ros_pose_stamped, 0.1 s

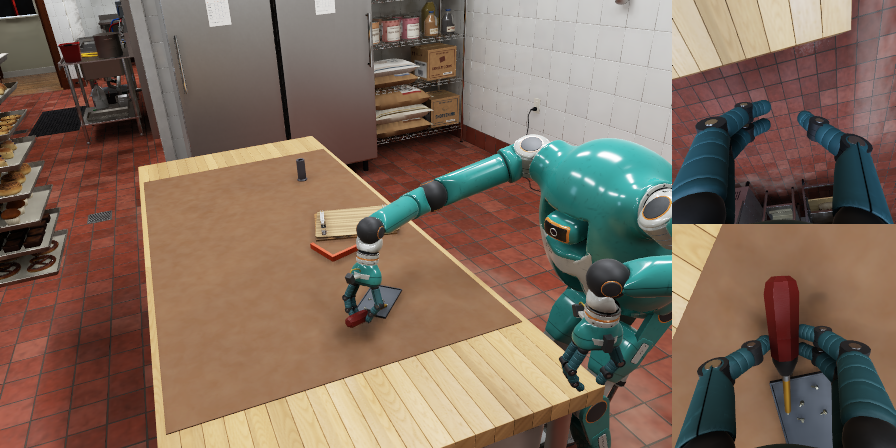R 702 -91 810, 23 20 -95, 57 -82 -3, 24, tips 0 -21 145, 12 21 146, -12 20 147. L 411 399 893, 0 0 -100, -96 27 0, 29, tips 0 24 145, 12 -22 146, -12 -23 146. Base. Camera 1092 1000 1669, -26 -85 -45, -94 33 -7
right_pose: {position: {x: 0.7023, y: -0.0914, z: 0.8095}, orientation: {x: -0.943, y: -0.295, z: -0.141, w: 0.061}}
right_gripper: {position: 0.0243}
right_thumb: {thumb_x: 0.0000, thumb_y: -0.0209, thumb_z: 0.1448}
right_index: {index_x: 0.0115, index_y: 0.0206, index_z: 0.1461}
right_middle: {middle_x: -0.0115, middle_y: 0.0205, middle_z: 0.1465}
left_pose: {position: {x: 0.4107, y: 0.3987, z: 0.8929}, orientation: {x: -0.603, y: 0.797, z: -0.001, w: 0.001}}
left_gripper: {position: 0.0293}
left_thumb: {thumb_x: 0.0000, thumb_y: 0.0239, thumb_z: 0.1455}
left_index: {index_x: 0.0115, index_y: -0.0223, index_z: 0.1464}
left_middle: {middle_x: -0.0115, middle_y: -0.0227, middle_z: 0.1464}
base: {forward: 0.0000, left: 0.0000, turn_left: 0.000}

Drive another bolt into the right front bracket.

right_pose: {position: {x: 0.6922, y: -0.0983, z: 0.8105}, orientation: {x: -0.943, y: -0.295, z: -0.141, w: 0.062}}
right_gripper: {position: 0.0095}
right_thumb: {thumb_x: 0.0000, thumb_y: 0.0009, thumb_z: 0.1358}
right_index: {index_x: 0.0115, index_y: 0.0029, index_z: 0.1401}
right_middle: {middle_x: -0.0115, middle_y: 0.0016, middle_z: 0.1396}
left_pose: {position: {x: 0.4103, y: 0.3984, z: 0.8932}, orientation: {x: -0.604, y: 0.797, z: -0.002, w: 0.000}}
left_thumb: {thumb_x: 0.0000, thumb_y: 0.0238, thumb_z: 0.1455}
left_index: {index_x: 0.0115, index_y: -0.0232, index_z: 0.1463}
left_middle: {middle_x: -0.0115, middle_y: -0.0228, middle_z: 0.1464}
